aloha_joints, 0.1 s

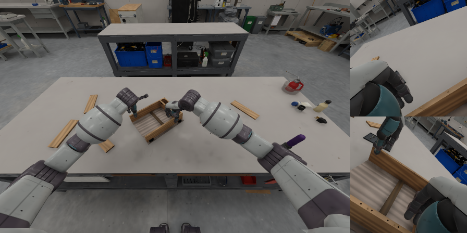R joints 60 29 -54 105 39 -68 17, 681 18 92, 0 1 -100, 76 65 0, 42, tips 21 27 154, 30 89 155, 6 89 155. L joints 50 38 -37 105 12 -95 73, 727 295 91, 0 0 -100, -77 -64 0, 43, tips 21 -26 153, 30 -90 155, 6 -89 155. Torso joints 500. Base. Head 0 50. Camera 180 0 703, 64 0 -77, 0 -100 0
[0.881, 0.669, -0.647, 1.829, 0.214, -1.660, 1.270, 0.36, 0.021, -0.026, 0.153, 0.030, -0.090, 0.155, 0.006, -0.089, 0.155, 1.041, 0.508, -0.935, 1.834, 0.679, -1.191, 0.290, 0.35, 0.021, 0.027, 0.154, 0.030, 0.089, 0.155, 0.006, 0.089, 0.155, 0.500, 0.000, 0.000, 0.000, -0.001, 0.874]

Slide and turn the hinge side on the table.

[0.870, 0.667, -0.670, 1.800, 0.202, -1.614, 1.285, 0.36, 0.021, -0.026, 0.153, 0.030, -0.090, 0.155, 0.006, -0.089, 0.154, 1.016, 0.508, -0.941, 1.809, 0.661, -1.150, 0.280, 0.35, 0.022, 0.027, 0.154, 0.030, 0.089, 0.155, 0.006, 0.089, 0.155, 0.500, 0.000, 0.000, 0.000, -0.001, 0.874]
